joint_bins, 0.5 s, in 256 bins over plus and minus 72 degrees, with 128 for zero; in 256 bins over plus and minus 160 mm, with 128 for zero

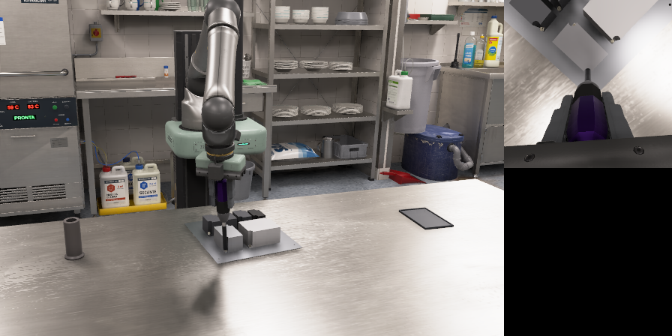R joints 2 51 -13 83 17 55 15, 612 -89 153, -10 8 -99, 58 81 1, 31. Torso joints 585. Base. Camera 1755 -408 595, -91 31 -29, 32 95 2

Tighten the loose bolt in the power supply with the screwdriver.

136 127 139 127 118 127 79 0 126 128 128 128
